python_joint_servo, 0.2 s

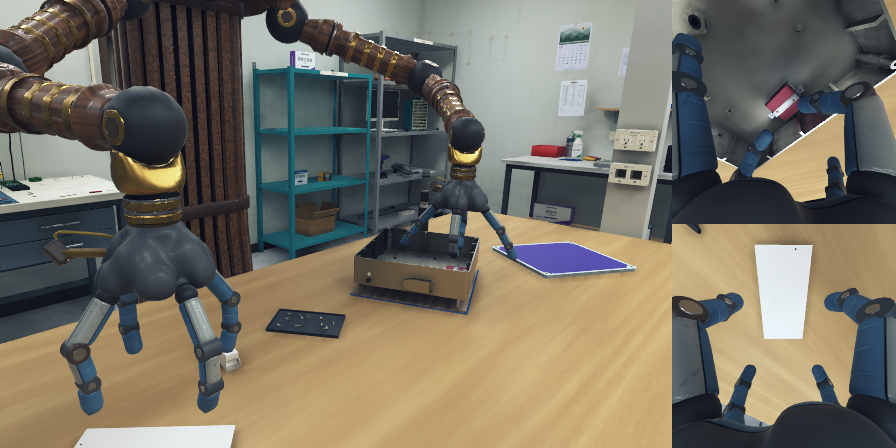R joints 58 62 -86 71 62 -85 -79, 735 -495 893, 0 0 -100, -5 100 0, 149, tips 0 -85 179, 84 0 179, 0 84 179, -84 0 179. L joints 49 71 -109 89 70 -72 -21, 683 280 858, 0 1 -100, -38 92 1, 57, tips 0 39 170, 132 0 169, 0 -38 170, -130 0 170. Torso joints 467. Base. Camera 1220 -706 1198, -67 70 -25, 72 70 1
right.servo_j([1.015, 1.077, -1.494, 1.247, 1.079, -1.482, -1.383])
right.gripper.move(0.149)
right.move_thumb(0.000, -0.085, 0.179)
right.move_index(0.084, 0.000, 0.179)
right.move_middle(0.000, 0.084, 0.179)
right.move_ring(-0.084, 0.000, 0.179)
left.servo_j([0.861, 1.238, -1.904, 1.559, 1.216, -1.257, -0.363])
left.gripper.move(0.057)
left.move_thumb(0.000, 0.039, 0.170)
left.move_index(0.132, 0.000, 0.169)
left.move_middle(0.000, -0.038, 0.170)
left.move_ring(-0.130, 0.000, 0.170)
torso.move(0.467)
base.move(0.000, 0.000, 0.000)

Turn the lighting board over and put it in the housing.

right.servo_j([1.014, 1.076, -1.494, 1.245, 1.078, -1.480, -1.384])
right.gripper.move(0.150)
right.move_index(0.085, 0.000, 0.179)
right.move_middle(0.000, 0.085, 0.179)
right.move_ring(-0.085, 0.000, 0.179)
left.servo_j([0.868, 1.275, -1.886, 1.600, 1.249, -1.286, -0.351])
left.gripper.move(0.059)
left.move_index(0.144, 0.000, 0.160)
left.move_middle(0.000, -0.039, 0.170)
left.move_ring(-0.143, 0.000, 0.160)
